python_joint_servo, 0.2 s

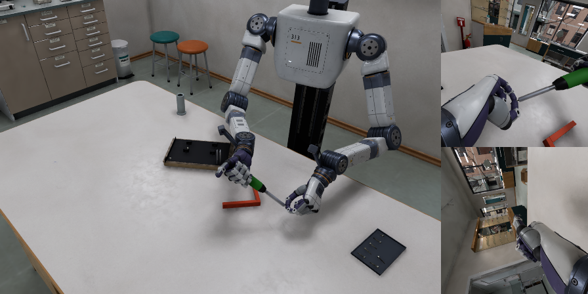R joints 37 2 -41 69 111 13 52, 738 53 241, 52 65 56, 82 -20 -53, 0, tips 54 100 78, 23 34 62, 5 31 67, -11 34 72, -28 43 76. L joints 17 26 -23 95 16 -37 78, 653 165 67, 45 -66 -60, -85 -52 -7, 0, tips 18 -41 106, 19 -53 108, 6 -45 63, -10 -43 56, -22 -42 51. Torso joints 680. Base. Camera 1403 373 856, -69 -41 -59, -51 86 0
right.servo_j([0.644, 0.041, -0.710, 1.206, 1.945, 0.228, 0.906])
right.gripper.move(0.000)
right.move_thumb(0.054, 0.100, 0.078)
right.move_index(0.023, 0.034, 0.062)
right.move_middle(0.005, 0.031, 0.067)
right.move_ring(-0.011, 0.034, 0.072)
right.move_little(-0.028, 0.043, 0.076)
left.servo_j([0.290, 0.448, -0.408, 1.653, 0.277, -0.642, 1.359])
left.gripper.move(0.000)
left.move_thumb(0.018, -0.041, 0.106)
left.move_index(0.019, -0.053, 0.108)
left.move_middle(0.006, -0.045, 0.063)
left.move_ring(-0.010, -0.043, 0.056)
left.move_little(-0.022, -0.042, 0.051)
torso.move(0.680)
base.move(0.000, 0.000, 0.000)

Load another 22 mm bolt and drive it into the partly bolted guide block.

right.servo_j([0.647, 0.044, -0.717, 1.209, 1.961, 0.234, 0.897])
right.move_index(0.022, 0.035, 0.061)
right.move_middle(0.005, 0.033, 0.063)
right.move_ring(-0.011, 0.035, 0.070)
right.move_little(-0.029, 0.043, 0.075)
left.servo_j([0.312, 0.499, -0.453, 1.631, 0.343, -0.563, 1.298])
left.move_thumb(0.018, -0.045, 0.104)
left.move_index(0.020, -0.049, 0.105)
left.move_middle(0.007, -0.044, 0.063)
left.move_little(-0.021, -0.041, 0.051)
